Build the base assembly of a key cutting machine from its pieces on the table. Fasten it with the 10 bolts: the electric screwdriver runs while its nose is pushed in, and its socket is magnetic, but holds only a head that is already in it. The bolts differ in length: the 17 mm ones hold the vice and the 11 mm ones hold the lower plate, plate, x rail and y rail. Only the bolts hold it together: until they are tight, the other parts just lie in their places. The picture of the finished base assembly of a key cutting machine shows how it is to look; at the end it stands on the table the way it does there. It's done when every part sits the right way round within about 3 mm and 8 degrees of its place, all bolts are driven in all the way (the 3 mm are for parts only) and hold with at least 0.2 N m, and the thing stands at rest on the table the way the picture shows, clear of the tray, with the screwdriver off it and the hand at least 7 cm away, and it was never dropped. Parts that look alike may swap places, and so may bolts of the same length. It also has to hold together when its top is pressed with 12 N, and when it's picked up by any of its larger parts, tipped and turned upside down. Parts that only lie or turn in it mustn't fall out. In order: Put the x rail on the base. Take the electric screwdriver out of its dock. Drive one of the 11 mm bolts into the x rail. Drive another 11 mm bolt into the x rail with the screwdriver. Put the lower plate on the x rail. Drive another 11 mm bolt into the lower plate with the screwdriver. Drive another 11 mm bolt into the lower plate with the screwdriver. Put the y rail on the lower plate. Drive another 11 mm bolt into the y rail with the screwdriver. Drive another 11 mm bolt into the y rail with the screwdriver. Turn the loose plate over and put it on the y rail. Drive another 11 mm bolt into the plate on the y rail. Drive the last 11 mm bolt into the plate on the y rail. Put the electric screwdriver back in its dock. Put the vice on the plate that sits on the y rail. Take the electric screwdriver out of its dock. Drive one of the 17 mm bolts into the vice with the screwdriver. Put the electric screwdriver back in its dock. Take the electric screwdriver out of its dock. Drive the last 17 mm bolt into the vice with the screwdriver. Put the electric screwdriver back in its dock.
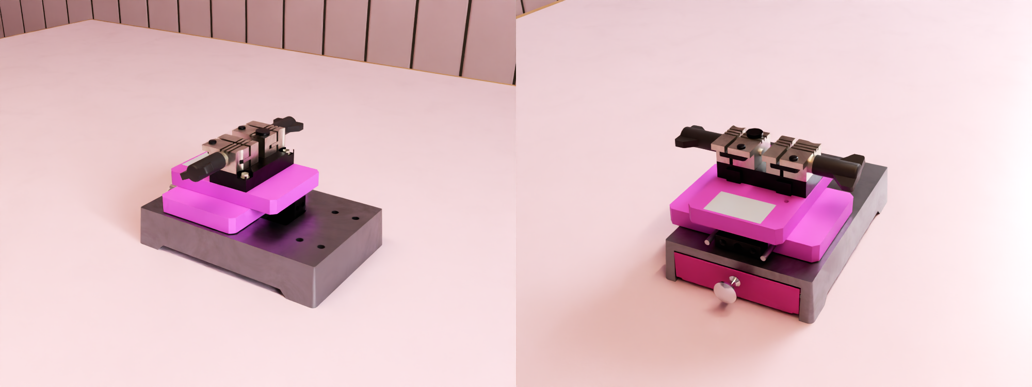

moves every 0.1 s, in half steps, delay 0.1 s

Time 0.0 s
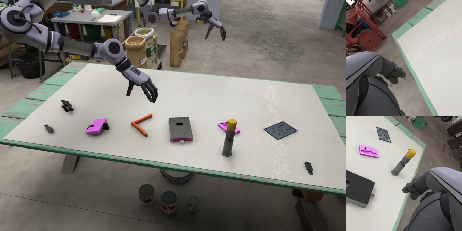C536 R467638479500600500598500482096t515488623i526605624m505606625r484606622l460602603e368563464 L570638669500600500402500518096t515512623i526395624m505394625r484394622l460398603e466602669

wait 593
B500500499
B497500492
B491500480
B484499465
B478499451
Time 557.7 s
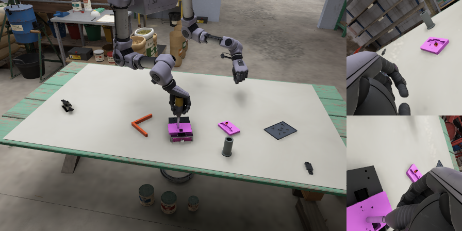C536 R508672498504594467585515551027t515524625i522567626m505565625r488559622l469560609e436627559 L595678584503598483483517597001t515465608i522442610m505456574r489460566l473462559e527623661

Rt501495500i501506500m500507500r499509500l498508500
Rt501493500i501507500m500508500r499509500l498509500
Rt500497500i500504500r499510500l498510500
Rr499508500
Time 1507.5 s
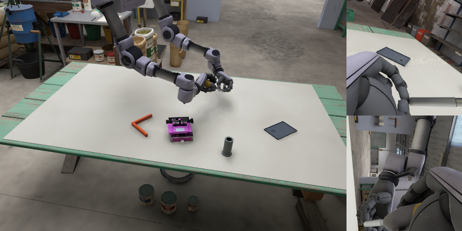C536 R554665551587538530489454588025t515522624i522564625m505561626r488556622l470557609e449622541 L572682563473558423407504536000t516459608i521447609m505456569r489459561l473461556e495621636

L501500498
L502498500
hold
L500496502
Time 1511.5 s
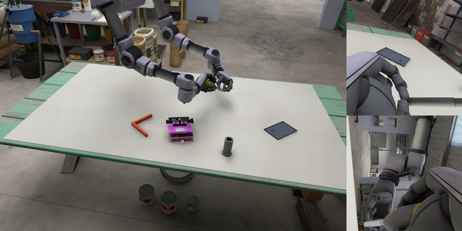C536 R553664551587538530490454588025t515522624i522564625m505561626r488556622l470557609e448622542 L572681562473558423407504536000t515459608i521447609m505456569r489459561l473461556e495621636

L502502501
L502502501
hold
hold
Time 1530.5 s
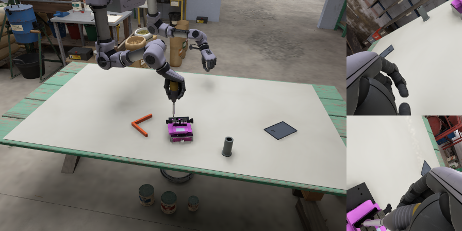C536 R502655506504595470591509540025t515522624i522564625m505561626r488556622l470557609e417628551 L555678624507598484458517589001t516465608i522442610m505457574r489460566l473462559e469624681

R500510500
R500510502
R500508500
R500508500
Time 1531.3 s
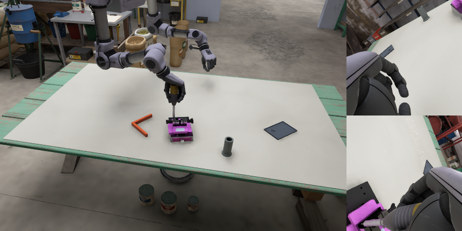C536 R503660506504596471591508541025t515522624i522564625m505561626r488556622l470557609e415628551 L555678624507598484458517589001t516465608i522442610m505457574r489460566l473462559e469624681

hold
hold
hold
hold
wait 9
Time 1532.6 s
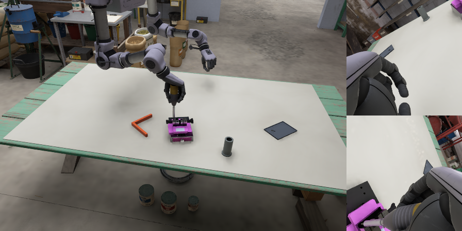C536 R503660506504596471591508541025t515522624i522564625m505561626r488556622l470557609e415628551 L555678624507598484458517589001t516465608i522442610m505457574r489460566l473462559e469624681

hold
hold
hold
hold
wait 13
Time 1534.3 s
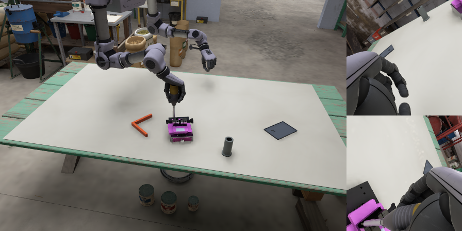C536 R503660506504596471591508541025t515522624i522564625m505561626r488556622l470557609e415628551 L555678624507598484458517589001t516465608i522442610m505457574r489460566l473462559e469624681

hold
hold
hold
hold
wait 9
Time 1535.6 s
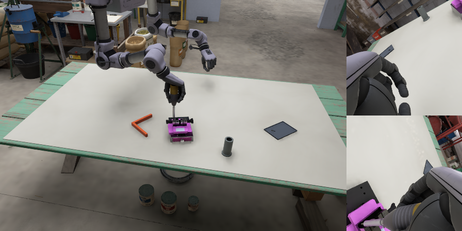C536 R503660506504596471591508541025t515522624i522564625m505561626r488556622l470557609e415628551 L555678624507598484458517589001t516465608i522442610m505457574r489460566l473462559e469624681

hold
hold
hold
hold
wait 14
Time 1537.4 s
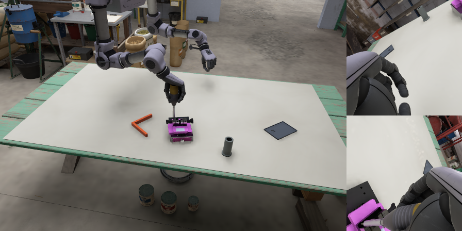C536 R503660506504596471591508541025t515522624i522564625m505561626r488556622l470557609e415628551 L555678624507598484458517589001t516465608i522442610m505457574r489460566l473462559e469624681

hold
hold
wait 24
R500500500
R500502498
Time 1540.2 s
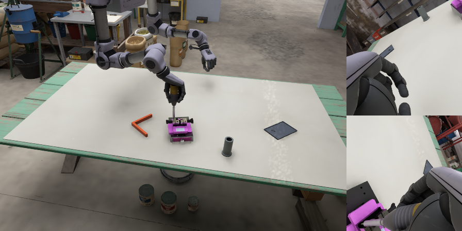C536 R503660506504596471591508541025t515522624i522564625m505561626r488556622l470557609e415628551 L555678624507598484458517589001t516465608i522442610m505457574r489460566l473462559e469624681

R500506498
R500508498
R500510500
R500510500
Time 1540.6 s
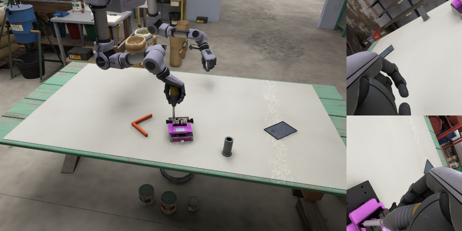C536 R502661505504596471591508541025t515522624i522564625m505561626r488556622l470557609e415628551 L555678624507598484458517589001t516465608i522442610m505457574r489460566l473462559e469624681

R500510500
R500508500
R500508500
R500508500
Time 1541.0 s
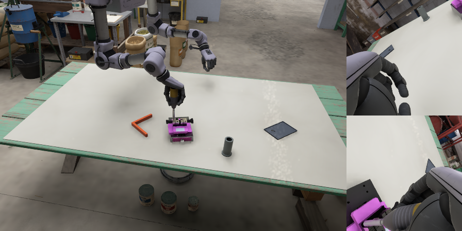C536 R502664505504596471591508540025t515522624i522564625m505561626r488556622l470557609e414628551 L555678624507598484458517589001t516465608i522442610m505457574r489460566l473462559e469624681

R500498500
hold
hold
hold
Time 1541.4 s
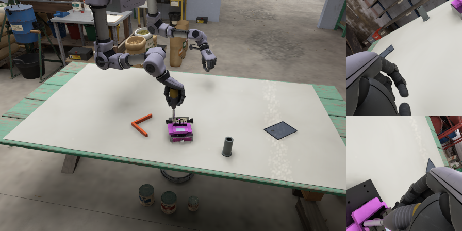C536 R502664505504596471591508541025t515522624i522564625m505561626r488556622l470557609e414628551 L555678624507598484458517589001t516465608i522442610m505457574r489460566l473462559e469624681

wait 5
R500500500
R500504500
R500506500
R498508500t506539485
hold
R498508500500502500500
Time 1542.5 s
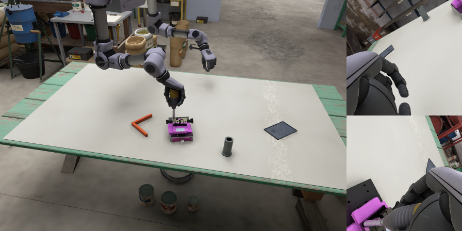C536 R502665505504596471591508540025t514522624i522564625m505561626r488556622l470557609e414628551 L555678624507598484458517589001t516465608i522442610m505457574r489460566l473462559e469624681

hold
hold
R498508500
hold
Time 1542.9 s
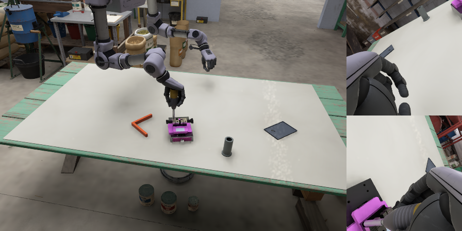C536 R502665505504596471591508540025t514522624i522564625m505561626r488556622l470557609e414628551 L555678624507598484458517589001t516465608i522442610m505457574r489460566l473462559e469624681

hold
R498508500
R498508500500502500500
R498508500
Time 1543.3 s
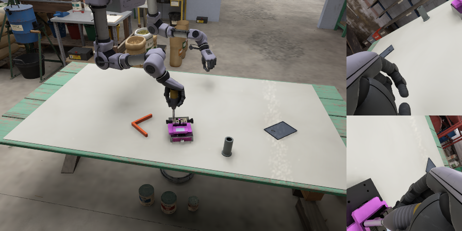C536 R502665505504596471592508540025t514522624i522564625m505561626r488556622l470557609e414628551 L555678624507598484458517589001t516465608i522442610m505457574r489460566l473462559e469624681

hold
R498508500
hold
R498510500
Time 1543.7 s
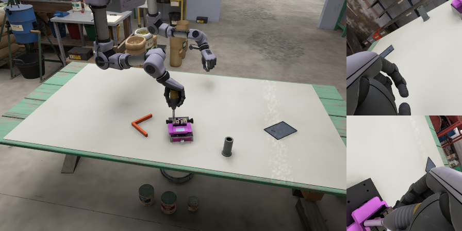C536 R502665505504596471592508539025t514522624i522564625m505561626r488556622l470557609e414628551 L555678624507598484458517589001t516465608i522442610m505457574r489460566l473462559e469624681

hold
hold
hold
hold
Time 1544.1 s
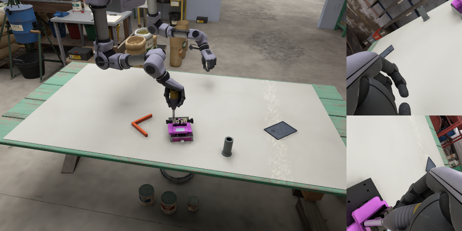C536 R502666505504596471592508539025t514522624i522564625m505561626r488556622l470557609e414628551 L555678624507598484458517589001t516465608i522442610m505457574r489460566l473462559e469624681

hold
hold
hold
R499506502498502500500t507539485
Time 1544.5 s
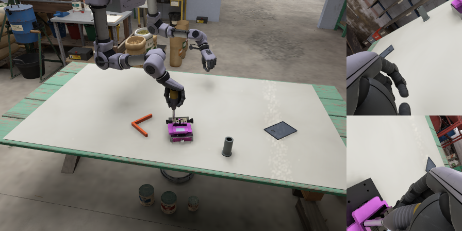C536 R502666505504596471592508539025t514522624i522564625m505561626r488556622l470557609e414628551 L555678624507598484458517589001t516465608i522442610m505457574r489460566l473462559e469624681

R497508503
hold
Rt506539485
hold
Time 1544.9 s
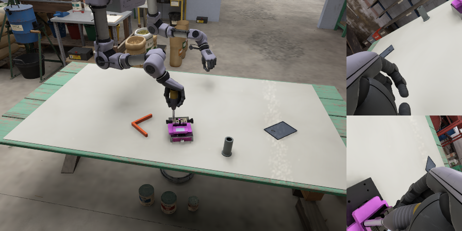C536 R502666505504595470592508538025t515522624i522564625m505561626r488556622l470557609e414628553 L555678624507598484458517589001t516465608i522442610m505457574r489460566l473462559e469624681

R497508503
hold
R498510500500502502500
hold
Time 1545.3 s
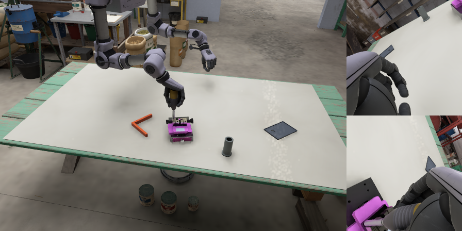C536 R502666505504595470592508538025t515522624i522564625m505561626r488556622l470557609e414628553 L555678624507598484458517589001t516465608i522442610m505457574r489460566l473462559e469624681

hold
hold
hold
hold
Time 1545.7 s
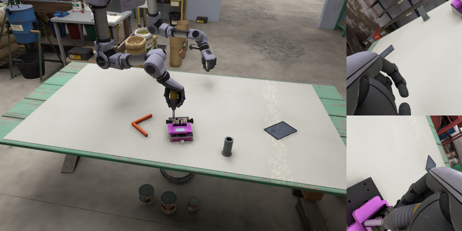C536 R502666505503595470592509537025t515522624i522564625m505561626r488556622l470557609e415628553 L556678624507598484458517589001t516465608i522442610m505457574r489460566l473462559e469624681

R496510501500502500500
hold
R497508503
hold
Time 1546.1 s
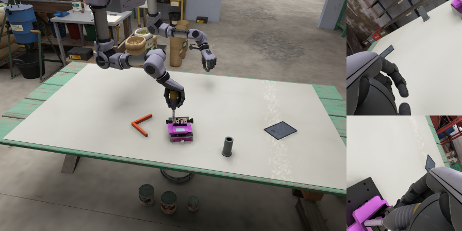C536 R502666505503595470593508536025t515522624i522564625m505561626r488556622l470557609e414628553 L555678624507598484458517589001t516465608i522442610m505457574r489460566l473462559e469624681

hold
R498510500
hold
hold
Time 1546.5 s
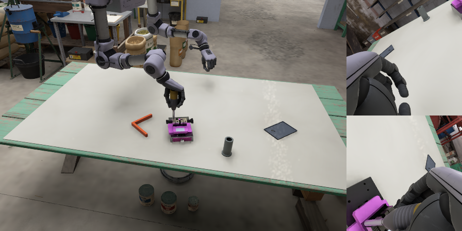C536 R502667505503595470593508536025t515522624i522564625m505561626r488556622l470557609e414628553 L555678624507598484458517589001t516465608i522442610m505457574r489460566l473462559e469624681

R497508503500502500500
hold
hold
hold
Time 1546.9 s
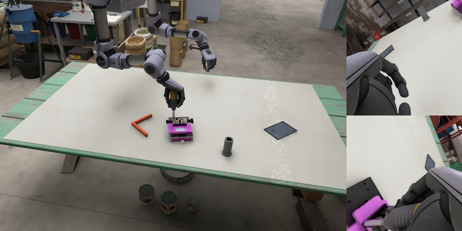C536 R502667505503595470593508536025t515522624i522564625m505561626r488556622l470557609e414628554 L555678624507598484458517589001t516465608i522442610m505457574r489460566l473462559e469624681

R498510500502502501500
hold
hold
R497508503
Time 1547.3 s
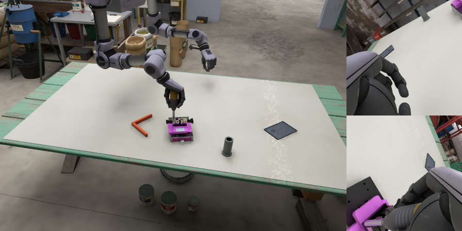C536 R502667505502596471593508535025t515522624i522564625m505561626r488556622l470557609e415628553 L556678624507598484458517589001t516465608i522442610m505457574r489460566l473462559e469624681

hold
hold
Rt512539485m499490496
Rm499491496
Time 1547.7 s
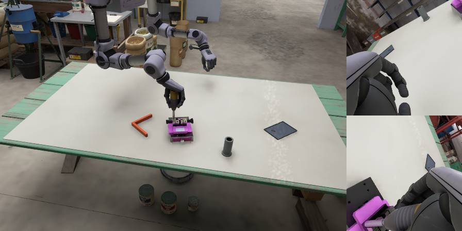C536 R502667505503596471593508535025t513522624i522563625m505561626r488556622l470557609e414628553 L555678624507598484458517589001t516465608i522442610m505457574r489460566l473462559e469624681

hold
R499508502m499492497
R499510502
R500510502
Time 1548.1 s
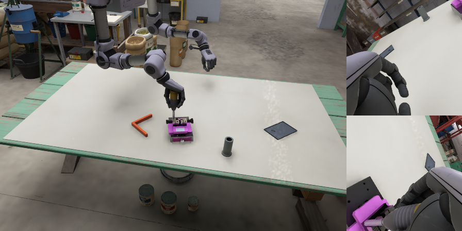C536 R502667505502595470593508535025t514522624i522563625m505560626r488556622l470557609e415628553 L555678624507598484458517589001t516465608i522442610m505457574r489460566l473462559e469624681

hold
R499508502500502500500
hold
hold
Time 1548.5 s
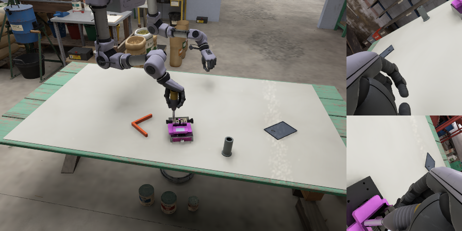C536 R503667505502595470594509534025t514522624i522563625m505560626r488556622l470557609e415628554 L555678624507598484458517589001t516465608i522442610m505457574r489460566l473462559e469624681

hold
R499510502
hold
hold
R499508502
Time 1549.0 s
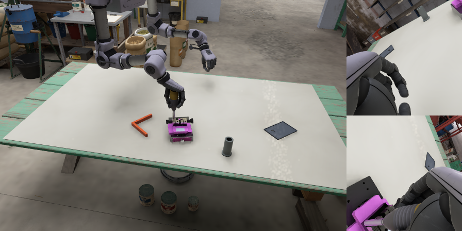C536 R503667505502595470594509534025t514522624i522563625m505560626r488556622l470557609e415628554 L555678624507598484458517589001t516465608i522442610m505457574r489460566l473462559e469624681

R499508502502502500500
hold
R499510502
hold
